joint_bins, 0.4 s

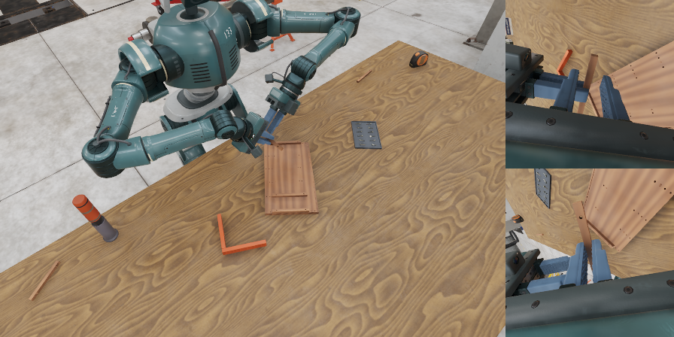R joints 83 45 -87 118 -80 49 -112, 387 -6 173, 0 70 -72, 0 -72 -70, 8. L joints 88 49 -92 126 -80 44 -109, 356 17 185, 0 -71 -71, 0 71 -71, 30. Torso joints 335. Base. Camera 926 -431 851, -54 35 -76, 62 78 -7

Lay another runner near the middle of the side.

128 129 129 128 130 129 127 1 133 167 143 132 169 161 109 131 128 128 128 128
